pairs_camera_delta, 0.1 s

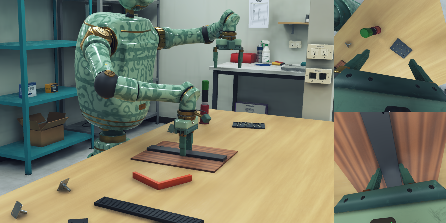R 68 143 1730, -2 98 20, -43 17 -89, 48. L 281 -215 2198, -2 98 19, 97 -2 24, 110. Base. Camera 502, 2 -98 -20

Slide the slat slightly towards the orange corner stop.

R: position x=+0 y=+0 z=+0 grip=+24 | L: position x=+0 y=+0 z=+0 rotation rx=+0.0 ry=+0.0 rz=+0.0 | base forward=+0 left=+0 turn_left=+0.0
